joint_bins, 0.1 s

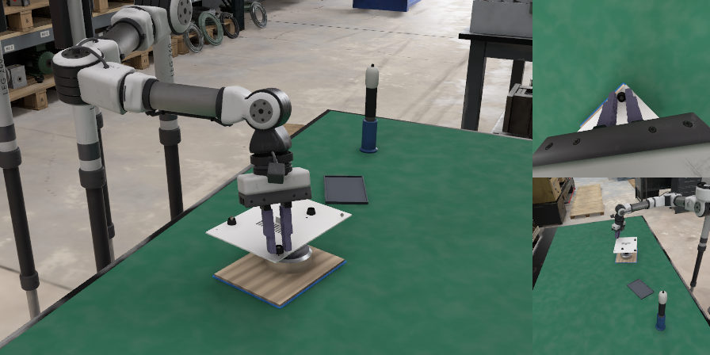R joints 85 81 -93 94 -111 79 56, 710 -363 119, 18 -18 -97, -71 -71 0, 16. Torso joints 689. Base. Camera 1153 -1236 670, -43 81 -40, 88 47 -1

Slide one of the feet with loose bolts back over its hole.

128 128 128 128 128 128 128 25 128 128 128 128
